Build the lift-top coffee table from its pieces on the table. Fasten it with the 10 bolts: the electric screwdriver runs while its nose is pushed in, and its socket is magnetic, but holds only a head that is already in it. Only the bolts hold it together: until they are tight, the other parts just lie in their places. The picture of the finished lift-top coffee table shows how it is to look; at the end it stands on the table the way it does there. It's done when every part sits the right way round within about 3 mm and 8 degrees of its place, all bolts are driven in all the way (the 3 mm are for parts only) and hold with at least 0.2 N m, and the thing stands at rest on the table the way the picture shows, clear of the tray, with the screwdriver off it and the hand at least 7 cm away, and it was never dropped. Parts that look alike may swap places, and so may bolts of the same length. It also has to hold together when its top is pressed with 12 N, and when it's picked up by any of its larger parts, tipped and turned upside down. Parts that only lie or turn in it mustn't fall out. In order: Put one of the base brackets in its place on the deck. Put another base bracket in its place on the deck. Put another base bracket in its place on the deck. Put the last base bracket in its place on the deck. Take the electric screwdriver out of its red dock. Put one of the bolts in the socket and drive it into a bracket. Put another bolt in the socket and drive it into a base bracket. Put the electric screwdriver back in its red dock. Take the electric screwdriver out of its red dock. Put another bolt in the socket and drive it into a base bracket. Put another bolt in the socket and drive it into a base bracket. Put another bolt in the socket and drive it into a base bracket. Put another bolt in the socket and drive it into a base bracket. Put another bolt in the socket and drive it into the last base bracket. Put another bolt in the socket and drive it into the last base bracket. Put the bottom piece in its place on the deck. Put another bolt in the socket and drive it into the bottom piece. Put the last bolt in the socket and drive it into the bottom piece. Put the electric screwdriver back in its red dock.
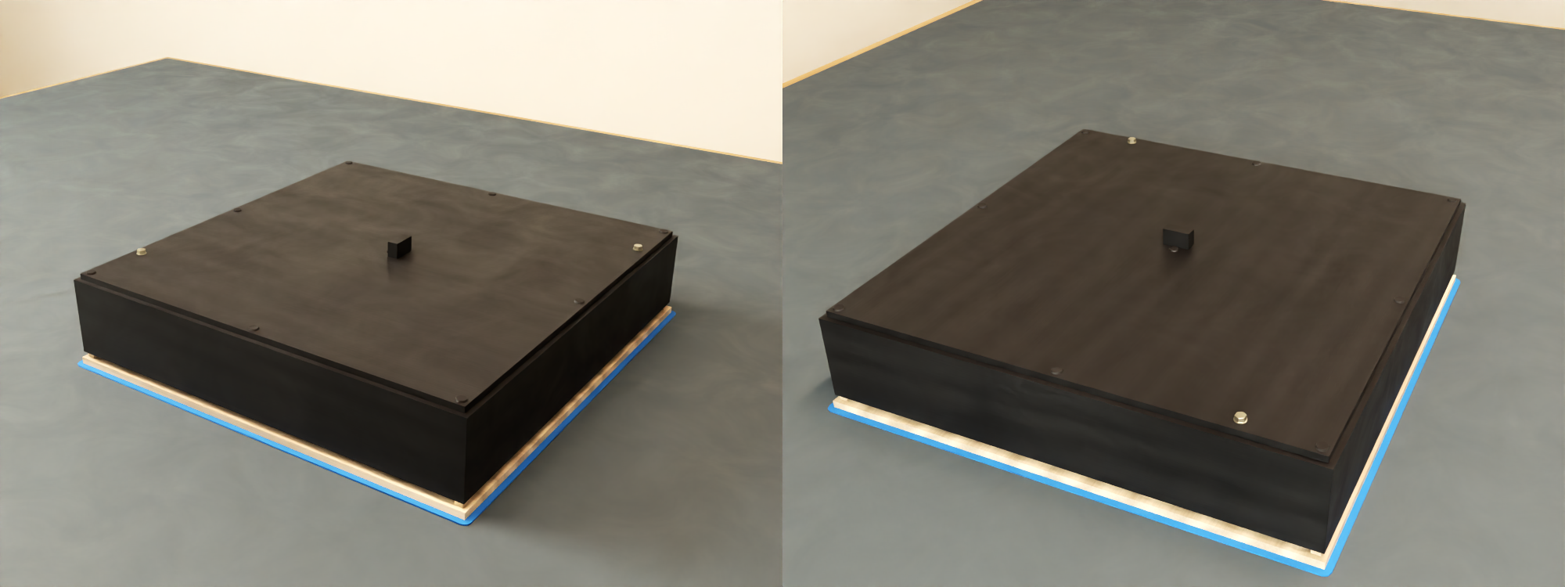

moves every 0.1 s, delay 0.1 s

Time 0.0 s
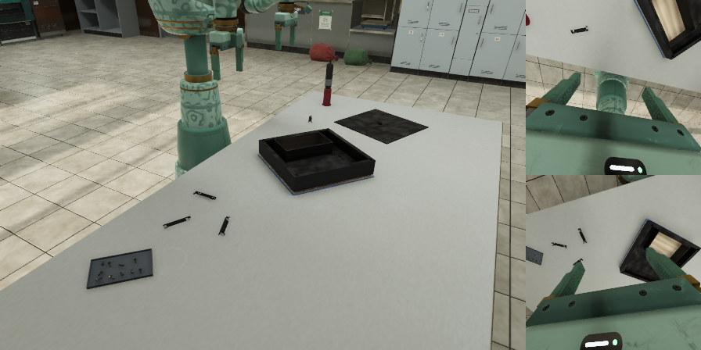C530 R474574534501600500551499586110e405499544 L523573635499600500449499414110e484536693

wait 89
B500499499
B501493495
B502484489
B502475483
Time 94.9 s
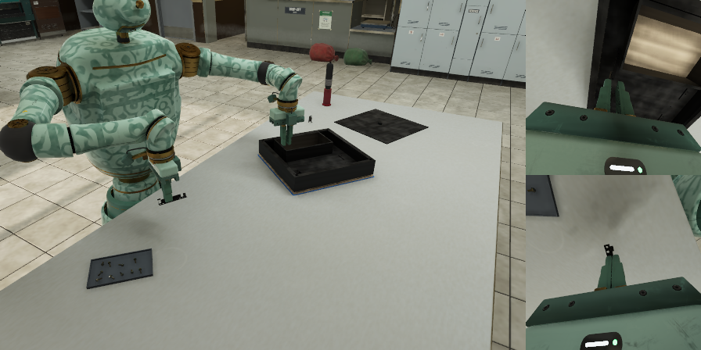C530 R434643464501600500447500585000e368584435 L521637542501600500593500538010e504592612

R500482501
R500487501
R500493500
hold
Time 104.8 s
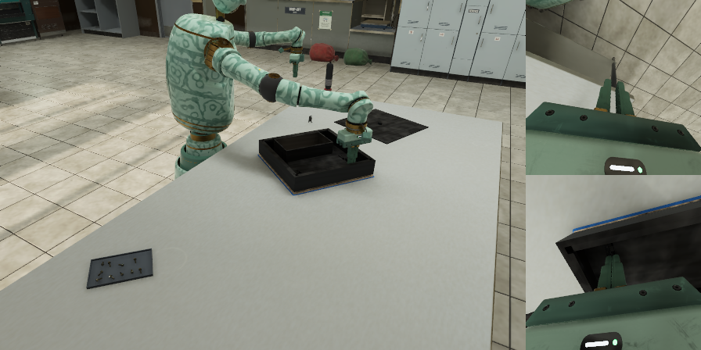C530 R579654536500600501407501462000e509590554 L546637766501600500531500595010e481592798

R500502500
R499501500
R499501500
R500500500
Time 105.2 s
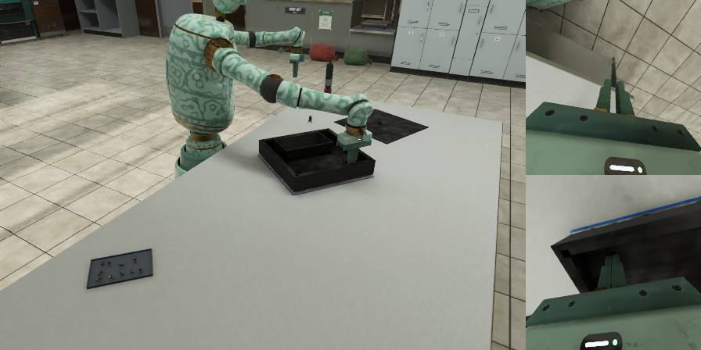C530 R579656536500600501407501462000e509591554 L546637766501600500531500595010e481592798

R500501500
R499501501
hold
R499501499
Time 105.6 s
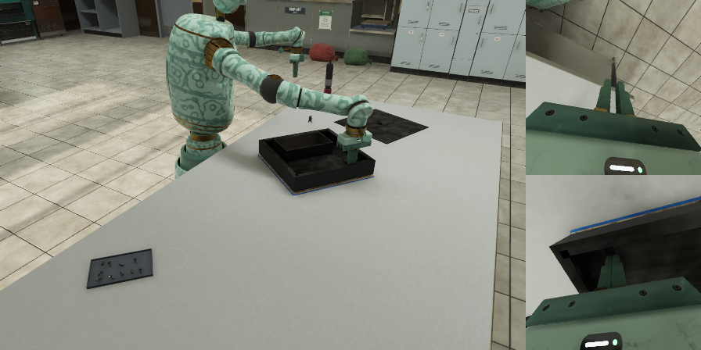C530 R579657536500600501407501462000e509591554 L546637766501600500531500595010e481592798

hold
hold
hold
hold
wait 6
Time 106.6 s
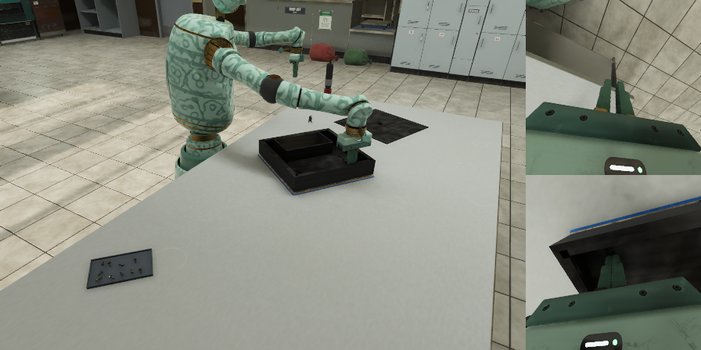C530 R579657536500600501407501462000e509591554 L546637766501600500531500595010e481592798

R499502499
R499502499500500500514
R499502499500500500510
hold
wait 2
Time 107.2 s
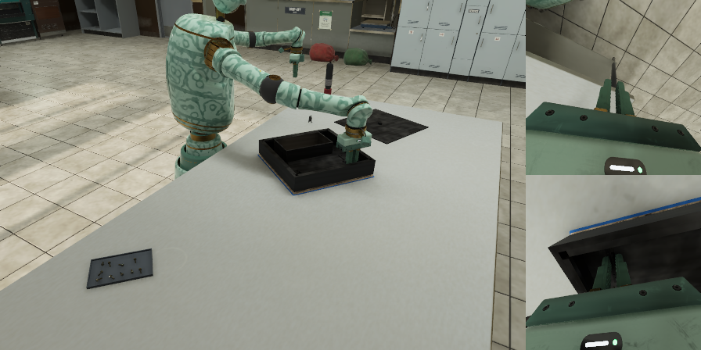C530 R579657536501600501407501462010e509591554 L546637766501600500531500595010e481592798

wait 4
R499500500
hold
R498499500
R498498500
R500496500
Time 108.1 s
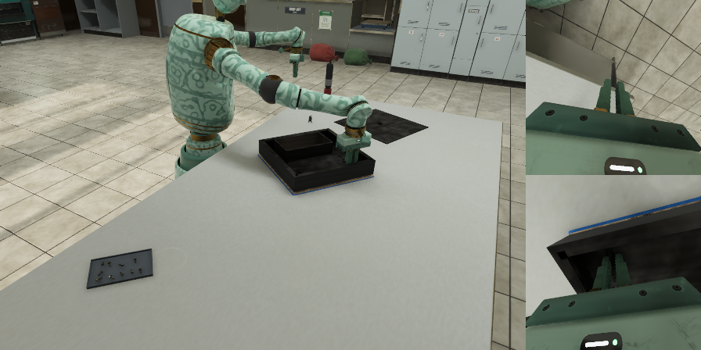C530 R579657536500600501407501462010e509591554 L546637766501600500531500595010e481592798

R500492500
R500488500
R500481500
R500473501
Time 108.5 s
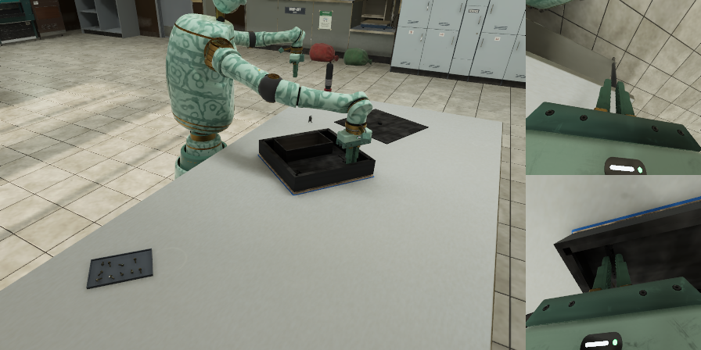C530 R579653536501600501407501462010e508590553 L546637766501600500531500595010e481592798

R500470501
R500470500
R500475501
R499482501
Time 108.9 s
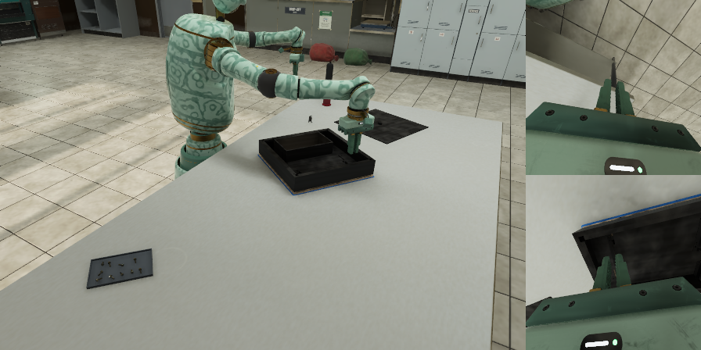C530 R579641536501600501407501462010e507585551 L546637766501600500531500595010e481592798

R499490500
R500496500
hold
hold
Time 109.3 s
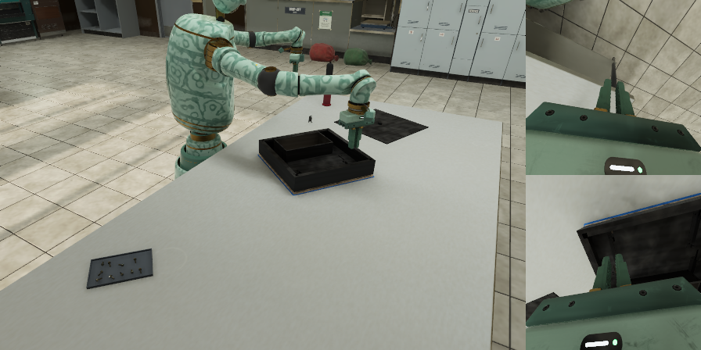C530 R579637537501600501407501462010e507584551 L546637766501600500531500595010e481592798

R499499500
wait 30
R499500502500499500540
R498500508500498500540
R497499516500496500540
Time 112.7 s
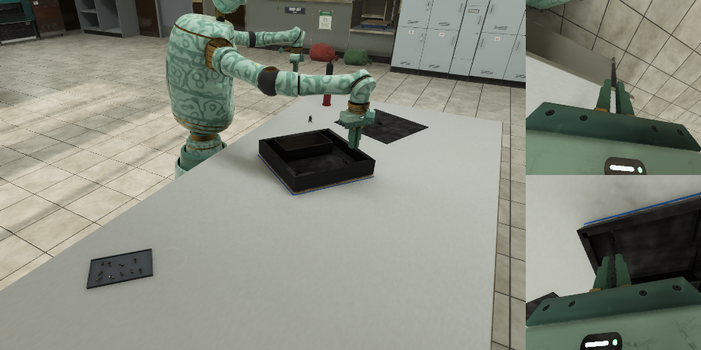C530 R579637537500600501408501462018e507584551 L546637766501600500531500595010e481592798

R494499526499494500540
R492500536500492500536
R491500544500490500500e493497494
R490499549500489501500
